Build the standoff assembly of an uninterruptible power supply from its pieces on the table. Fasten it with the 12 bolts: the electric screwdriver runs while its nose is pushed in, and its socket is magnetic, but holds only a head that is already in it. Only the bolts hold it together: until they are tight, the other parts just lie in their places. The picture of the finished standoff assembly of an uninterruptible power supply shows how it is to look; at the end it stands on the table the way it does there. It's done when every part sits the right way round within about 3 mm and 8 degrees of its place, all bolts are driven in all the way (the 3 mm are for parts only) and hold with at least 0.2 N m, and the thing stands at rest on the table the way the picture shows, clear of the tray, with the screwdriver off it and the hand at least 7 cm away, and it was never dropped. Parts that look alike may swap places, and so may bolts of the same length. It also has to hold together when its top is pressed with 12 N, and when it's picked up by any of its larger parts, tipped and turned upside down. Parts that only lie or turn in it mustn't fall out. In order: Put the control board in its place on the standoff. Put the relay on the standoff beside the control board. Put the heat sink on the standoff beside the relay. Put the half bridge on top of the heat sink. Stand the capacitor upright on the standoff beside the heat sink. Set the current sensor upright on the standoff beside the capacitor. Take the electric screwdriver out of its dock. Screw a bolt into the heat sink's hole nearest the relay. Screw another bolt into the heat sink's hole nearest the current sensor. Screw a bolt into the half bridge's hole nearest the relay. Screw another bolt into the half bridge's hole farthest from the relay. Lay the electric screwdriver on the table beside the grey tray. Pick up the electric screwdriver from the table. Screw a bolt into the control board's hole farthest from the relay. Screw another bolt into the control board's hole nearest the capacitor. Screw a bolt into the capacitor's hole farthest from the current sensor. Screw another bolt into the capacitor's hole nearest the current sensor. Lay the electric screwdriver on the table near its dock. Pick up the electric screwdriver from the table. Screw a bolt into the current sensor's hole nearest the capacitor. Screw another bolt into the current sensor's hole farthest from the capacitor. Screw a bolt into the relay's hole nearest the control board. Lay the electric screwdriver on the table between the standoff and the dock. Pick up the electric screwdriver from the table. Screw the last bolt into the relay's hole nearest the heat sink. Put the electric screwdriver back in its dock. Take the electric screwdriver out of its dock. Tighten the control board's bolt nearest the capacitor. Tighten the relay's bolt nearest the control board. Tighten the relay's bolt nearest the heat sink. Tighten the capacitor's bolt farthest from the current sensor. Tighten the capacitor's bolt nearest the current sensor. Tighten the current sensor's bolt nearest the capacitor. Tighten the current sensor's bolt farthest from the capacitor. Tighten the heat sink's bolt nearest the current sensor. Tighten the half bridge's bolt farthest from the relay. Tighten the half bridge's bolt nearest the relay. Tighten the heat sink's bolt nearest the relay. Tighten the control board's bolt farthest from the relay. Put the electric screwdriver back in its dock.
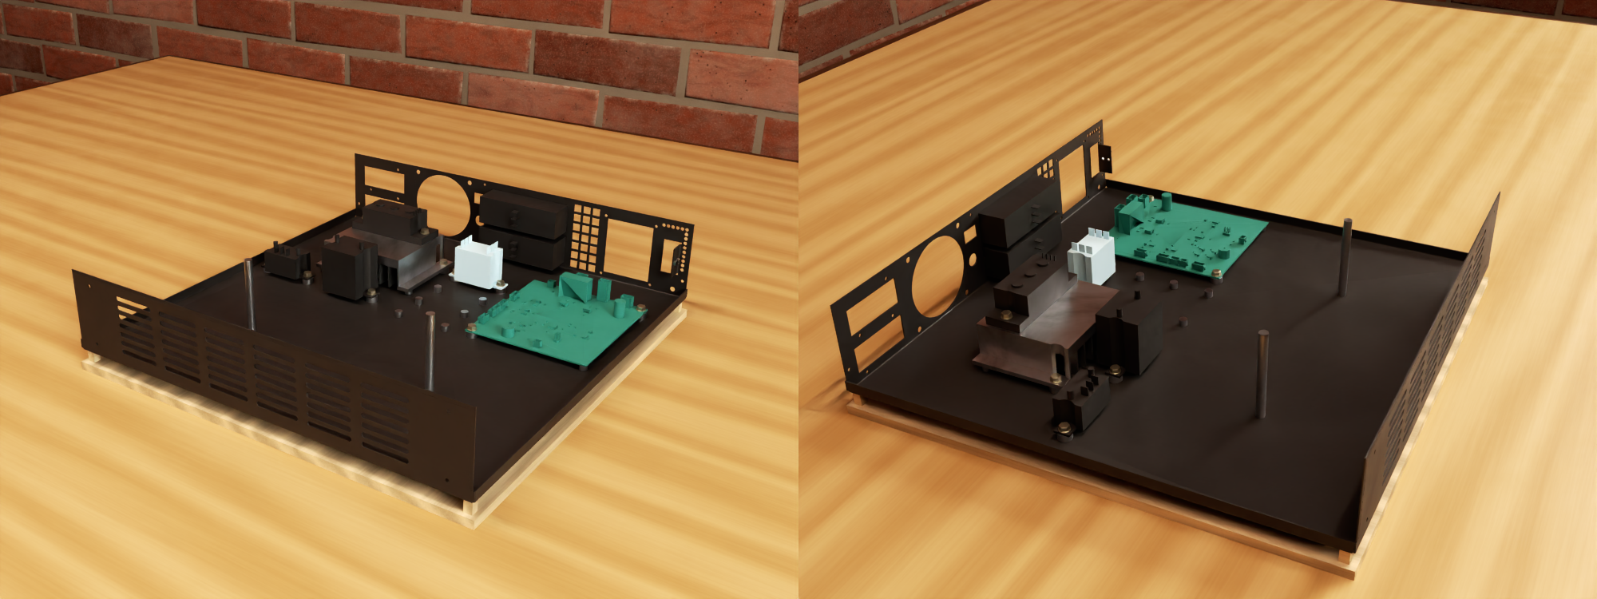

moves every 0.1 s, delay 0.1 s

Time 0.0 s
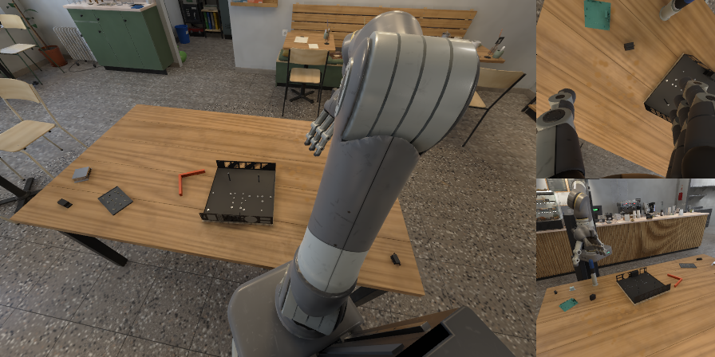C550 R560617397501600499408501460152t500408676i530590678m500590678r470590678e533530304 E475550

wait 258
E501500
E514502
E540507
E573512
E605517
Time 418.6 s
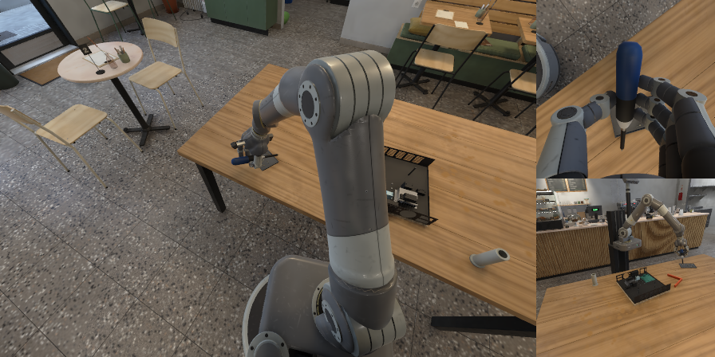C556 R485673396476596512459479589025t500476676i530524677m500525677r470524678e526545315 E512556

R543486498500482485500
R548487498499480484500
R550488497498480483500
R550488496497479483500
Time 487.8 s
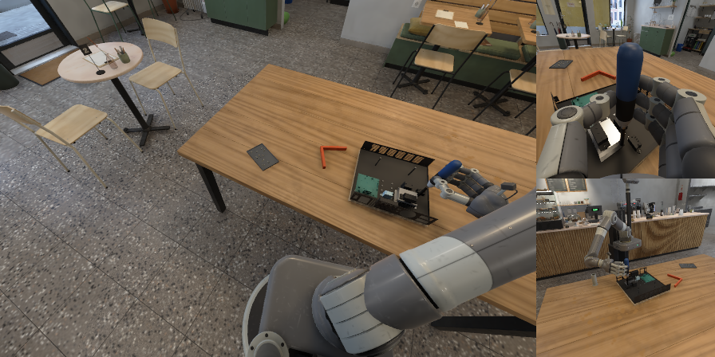C556 R658656355450517585586501550025t500476676i530524677m500525677r470524678e623573289 E512556

hold
R500500499
R500502499
R500502500
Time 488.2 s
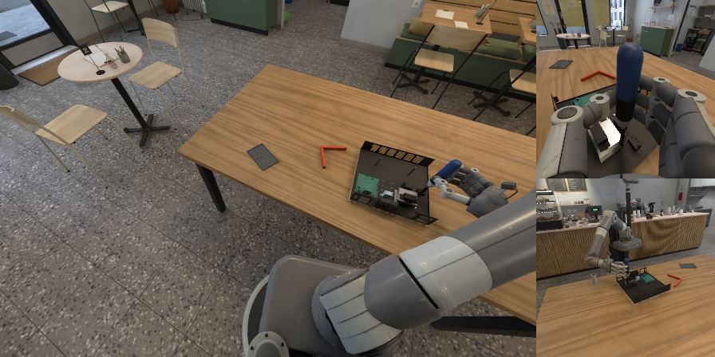C556 R658656355450517585586501550025t500476676i530524677m500525677r470524678e623574288 E512556

hold
hold
hold
hold
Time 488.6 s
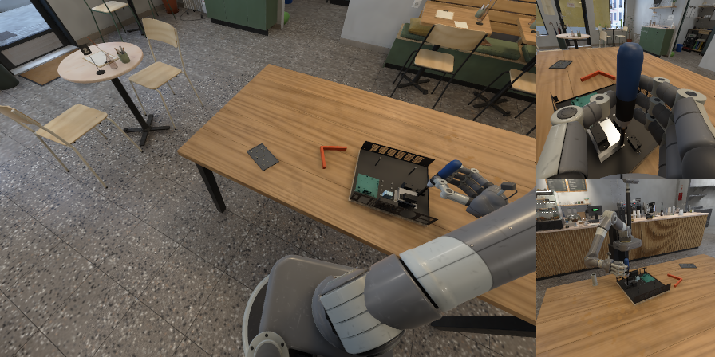C556 R659656355450517585586501550025t500476676i530525677m500525677r470524678e623574289 E512556

hold
hold
hold
hold
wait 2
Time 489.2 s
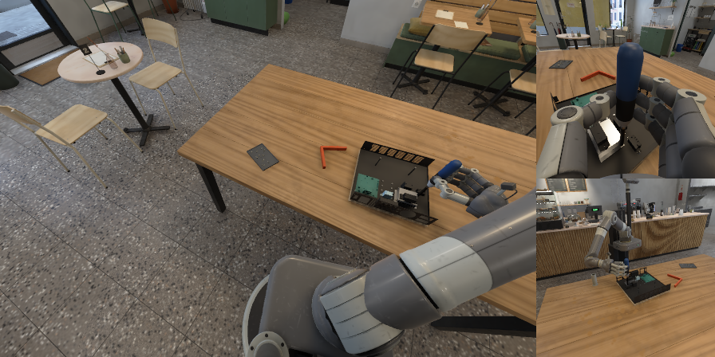C556 R659656355450517585586501550025t500476676i530525677m500525677r470524678e623574289 E512556

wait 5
R499500500
R499498500
R499498500
hold
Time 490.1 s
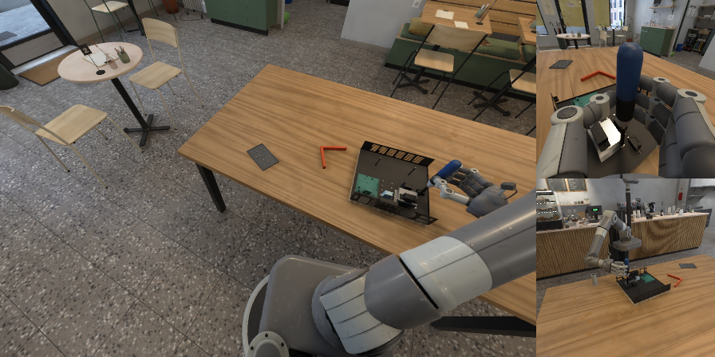C556 R658656355450517585586501550025t500476676i530524677m500525677r470524678e623573288 E512556

hold
R500501500
hold
R500501500
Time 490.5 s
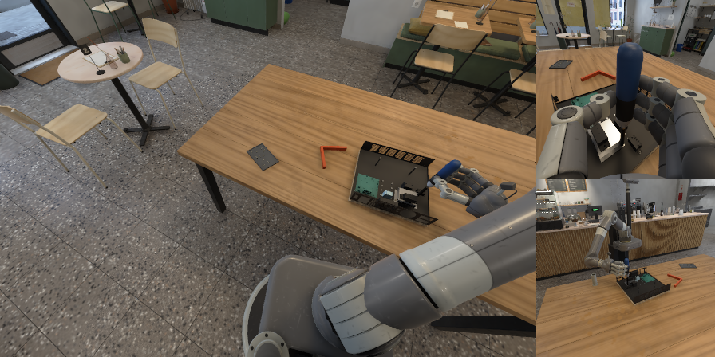C556 R658656355450517585586501550025t500476676i530524677m500525677r470524678e623573289 E512556

R499501500
hold
hold
hold
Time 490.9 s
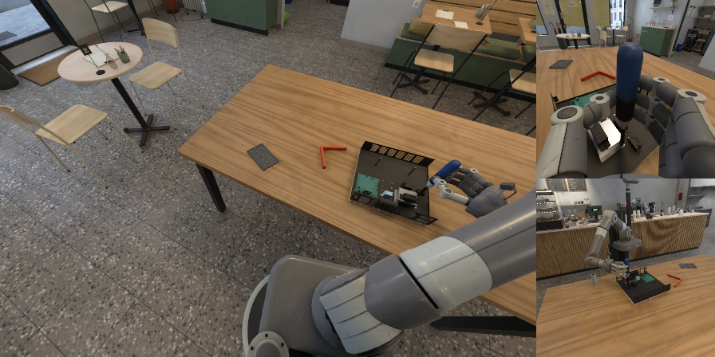C556 R658656355450517585586501550025t500476676i530524677m500525677r470524678e623573289 E512556

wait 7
Rt500524490
hold
hold
hold
R500501499
R501502499
hold
R500503500
hold
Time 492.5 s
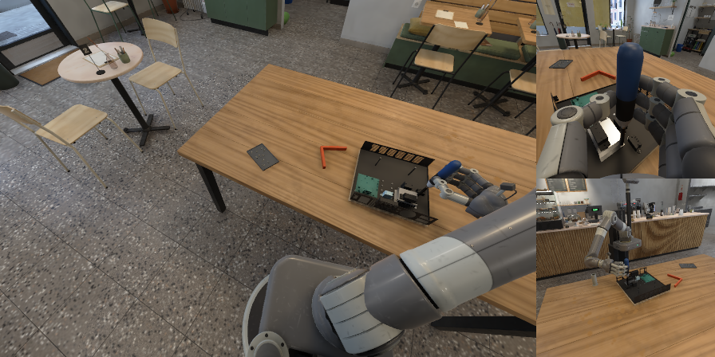C556 R658656355450517585586501550025t500476676i530524677m500525677r470524678e623574289 E512556

hold
R500502499
hold
R499503500
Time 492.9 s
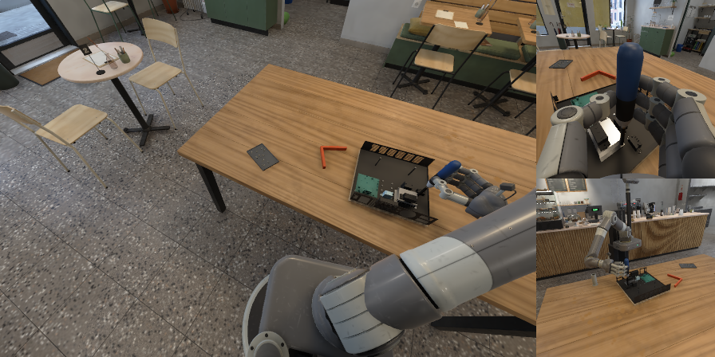C556 R658656355450516585586501550025t500476676i530524677m500525677r470524678e624574289 E512556

hold
hold
hold
R500503500
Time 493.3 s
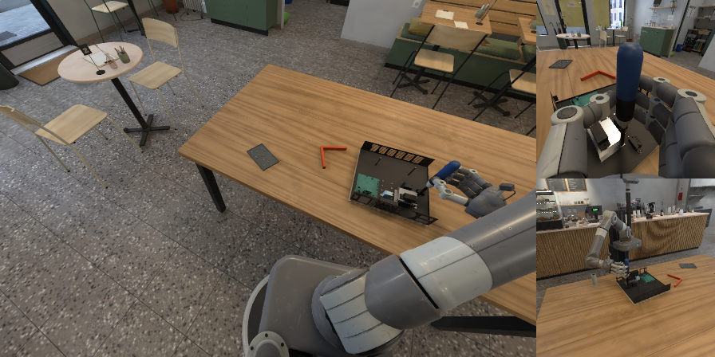C556 R658657355450516585586501550025t500476676i530524677m500525677r470524678e624574289 E512556

hold
hold
hold
hold
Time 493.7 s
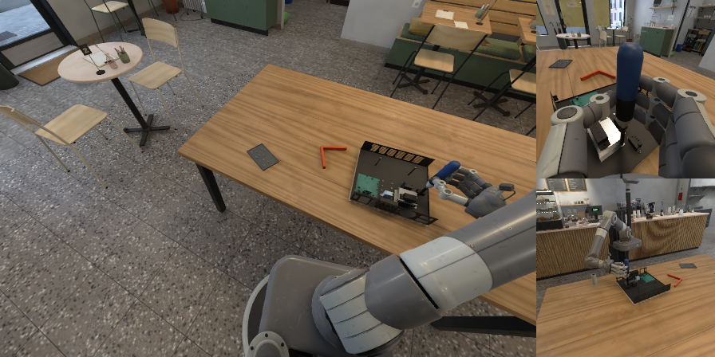C556 R658657355450516585586501550025t500476676i530524677m500525677r470524678e624574289 E512556

hold
R500501500
R499498500
R499498500
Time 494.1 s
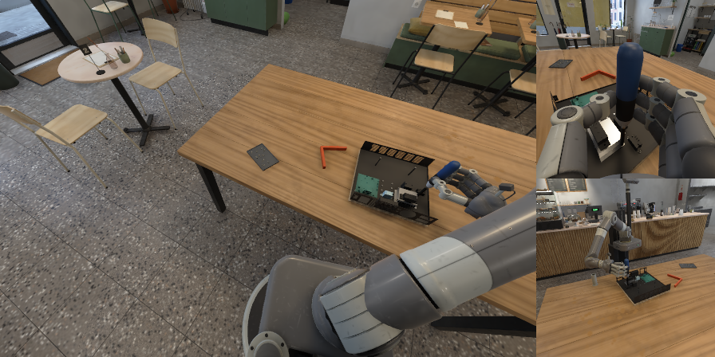C556 R658657355450516585586501550025t500476676i530524677m500525677r470524678e624574289 E512556

hold
hold
hold
hold
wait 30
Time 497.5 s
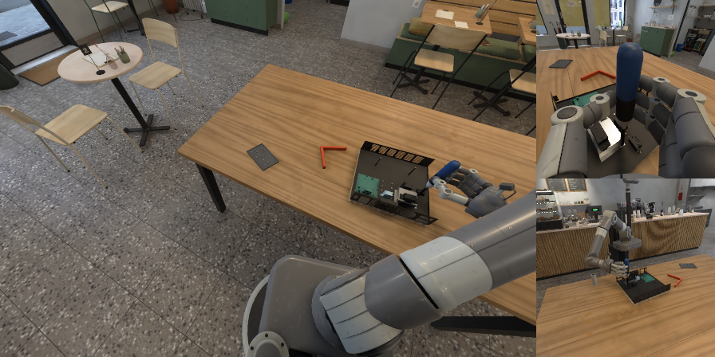C556 R658656355450517585586501550026t500476676i530524677m500525677r470524678e623574289 E512556

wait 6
Rm500488497
hold
hold
hold
Ri500488496
hold
R500499500
R500498500
R500496500
R500493501e497498503
R500488501
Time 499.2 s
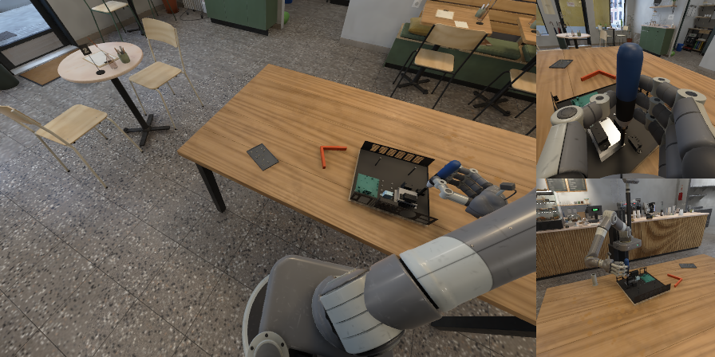C556 R658655355450517585586501550026t500476676i530524677m500525677r470524678e622573289 E512556

R501483500
R502477499
R502471499
R500466500
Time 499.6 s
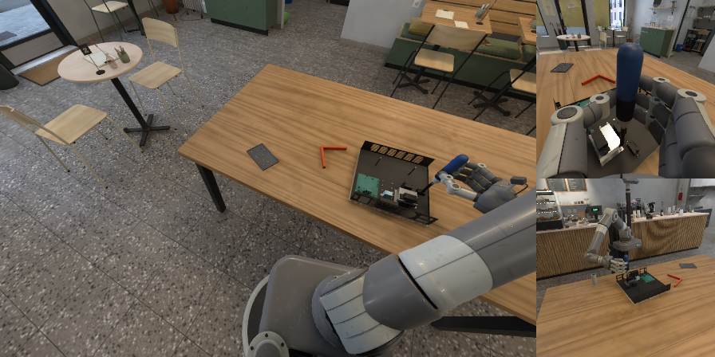C556 R659647355450517585587501550026t500476676i530524677m500525678r470524678e620569288 E512556

R498465500
R494467502500499500500
R487475508500498500500
R478484515500497500500
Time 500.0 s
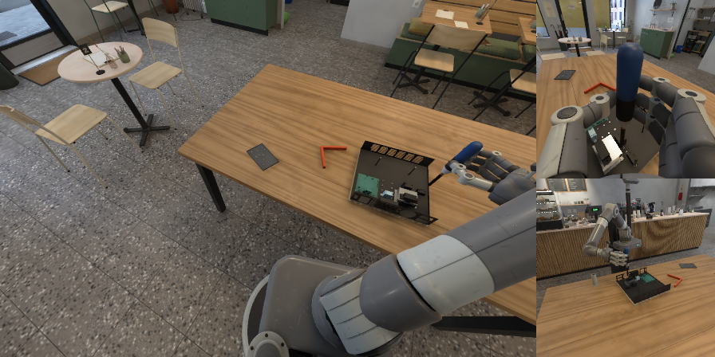C556 R656632357450517585586501551026t500476676i530524677m500525678r470524678e613559287 E512556

R468495522500497499500e483488514
R462503525500496499500
R458506528499495499500
R456506529499495500500
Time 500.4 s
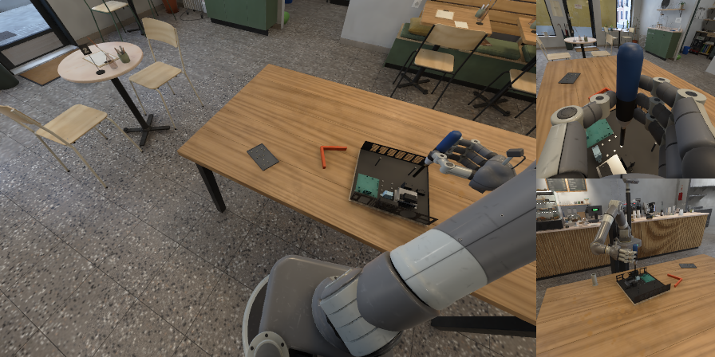C556 R643632366446518582583501555026t500476676i530524677m500525678r470524678e607555291 E512556

R455506529499495499500
R455507528499495499500
R456507526499496499500
R456507525499496500500e481496516
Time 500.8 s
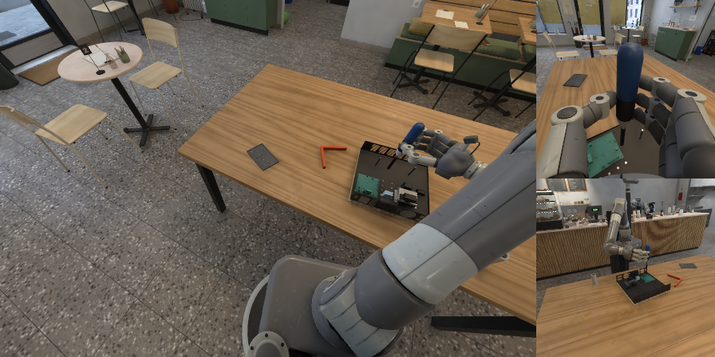C556 R620636380439520577579501562026t500476676i530524677m500525678r470524678e597552299 E512556

R455506524500495500500m500488496
R454505523500495499500
R453502521500495499500
R452501520500495500500
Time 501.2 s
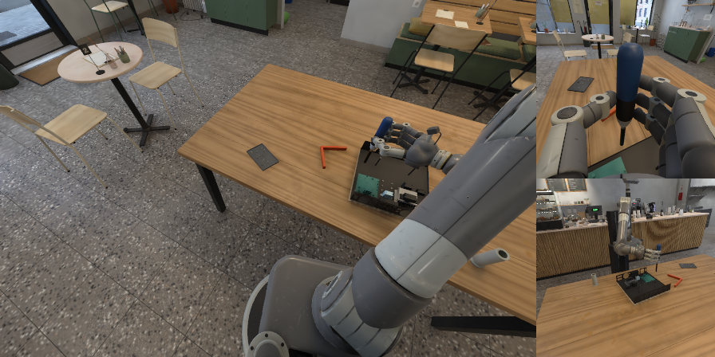C556 R603638390435520573575500567025t500476676i530524677m500525677r470524678e592551304 E512556

R451503521499496500500
R452504521499496500500
R452504519500495500500
R452504518500495500500e480500513
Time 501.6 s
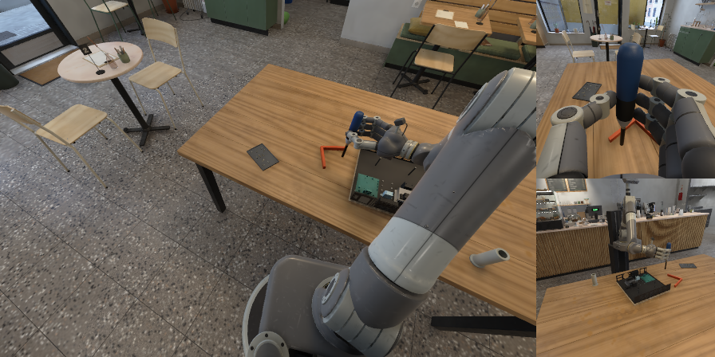C556 R581640399430521568570501572025t500476676i530524677m500525677r470524678e584549309 E512556

R450503518500496500500
R448501518501496500500
R449500517501496500500
R450499517500496500500
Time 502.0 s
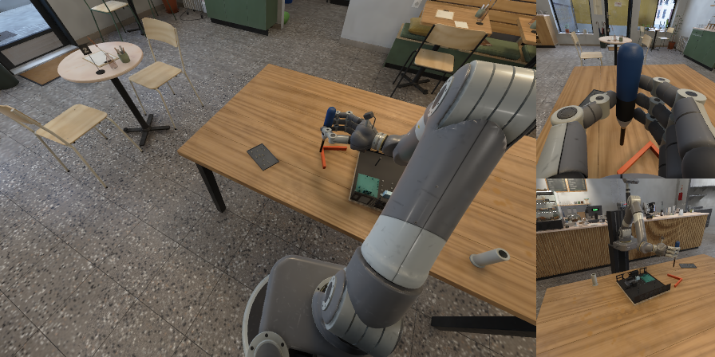C556 R559641407425520563564501577025t500476676i530524677m500525677r470524678e575549314 E512556

R450498516500496500500
R450498516501496500500
R452498516501496501500
R452498516500497501500
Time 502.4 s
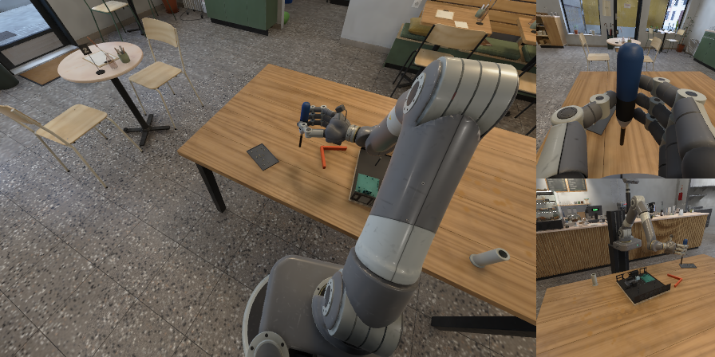C556 R534641416420519557558501581025t500476676i530524677m500525677r470524678e566550320 E512556

R452499516500497500500
R452499517501497500500
R452500517501497501500
R453504515501497501500e480510514
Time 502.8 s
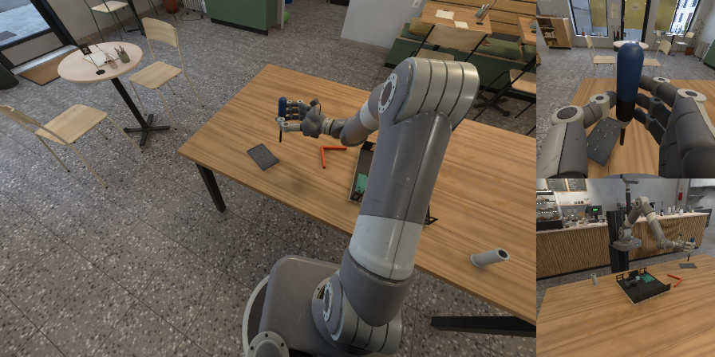C556 R513641423417518553554501584025t500476676i530524677m500525677r470524678e558553324 E512556

R457512514501497501500
R464520512501498501500
R475525509501499501500
R485525506500499500500
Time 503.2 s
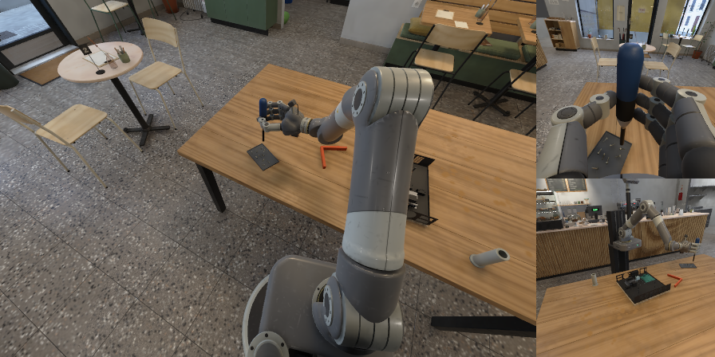C556 R496649429415516550550501586025t500476676i530524677m500525677r470524678e552561332 E512556

R492521503
R496514501
R498506499
R500500500501500500500
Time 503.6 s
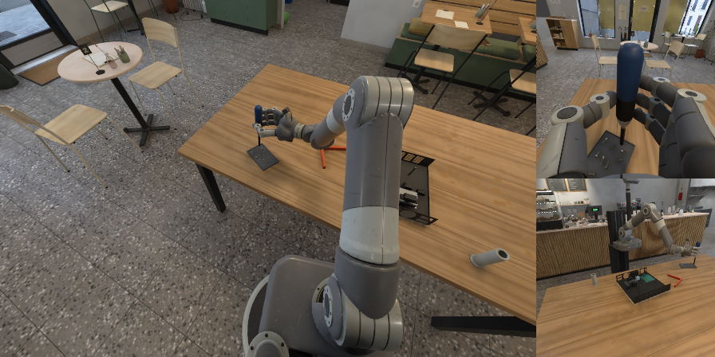C556 R494656430414517549550501587025t500476676i530524677m500525677r470524678e551565336 E512556

hold
hold
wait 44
R501500499
R503503498
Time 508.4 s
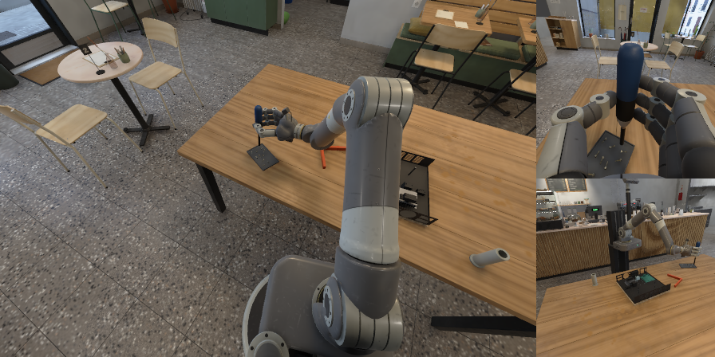C556 R494656430414516549550500587025t500476676i530524677m500525677r470524678e552566336 E512556

R504507497
R505508496
R504508497
R503506498
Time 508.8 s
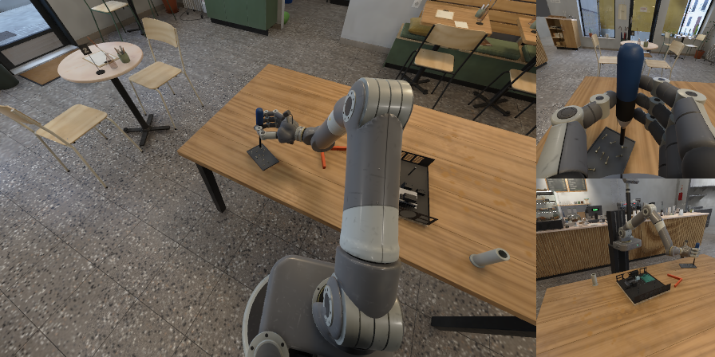C556 R495659429414516549550500587025t500476676i530524677m500525677r470524678e553567337 E512556

R501504500
R500502500
hold
R500501499
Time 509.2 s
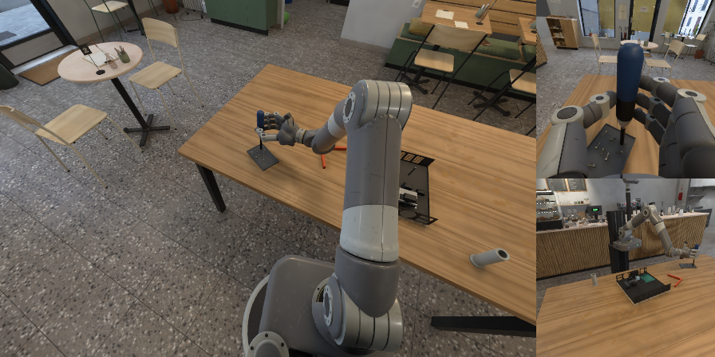C556 R496661428414516549550500587025t500476676i530524677m500525677r470524678e553568338 E512556

hold
hold
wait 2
R499500502
R498500505499499500500
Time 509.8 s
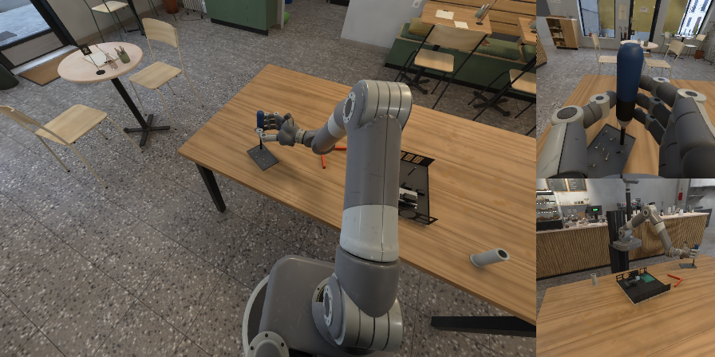C556 R496661429414516549550500587025t500476676i530524677m500525677r470524678e553568338 E512556

R496500508499498500500
R495500511500497500500r500486495
R496500511
R499500511501499500500
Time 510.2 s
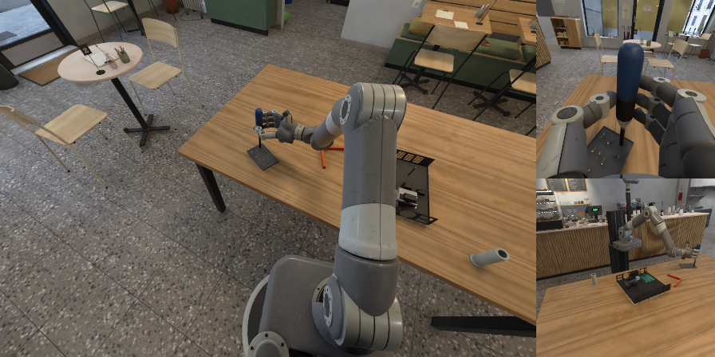C556 R494661433413517546547501588025t500476676i530525677m500525677r470524677e552571340 E512556

R500500509
R501500508
R501498504500500500500
R501495501r500487496
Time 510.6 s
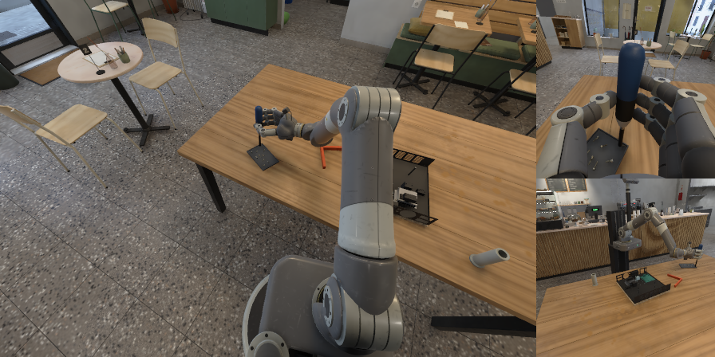C556 R494661436412517545546501589025t500476676i530525678m500525677r470523677e552573341 E512556

R496492496503500497500
R488490491506499492500
R479492484510497485500
R471498478514496478500
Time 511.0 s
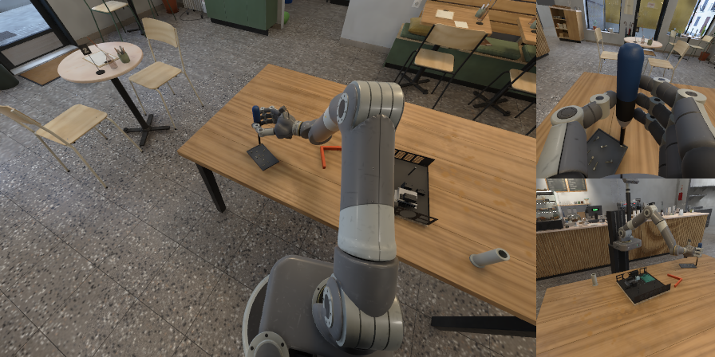C556 R489658432414524545543487589026t500476676i530525677m500525677r470524678e548566337 E512556

R467504475515494475500
R467508475515493473500
R471514477515491473500
R473518477514490473500e468486482
